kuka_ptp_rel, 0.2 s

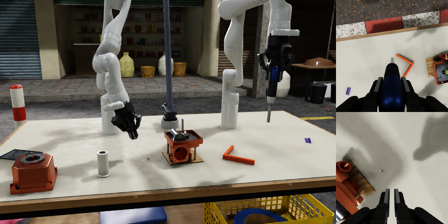R joints 21 27 26 121 -44 46 11, 410 -226 111, -2 32 -95, -47 -84 -27, 8. L joints 27 34 50 57 -27 99 21, 584 289 370, 1 -2 -100, -14 -99 2, 32. Camera 1592 -265 513, -96 15 -25, 16 99 0

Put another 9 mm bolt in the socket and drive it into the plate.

R: PTP_REL {A1 8.65, A2 2.58, A3 8.48, A4 -0.70, A5 -2.94, A6 1.75, A7 -11.05}
R: GRIP(8.9)
L: PTP_REL {A1 -1.18, A2 0.89, A3 -0.27, A4 -1.90, A5 0.49, A6 0.89, A7 1.80}
L: GRIP(0.4)
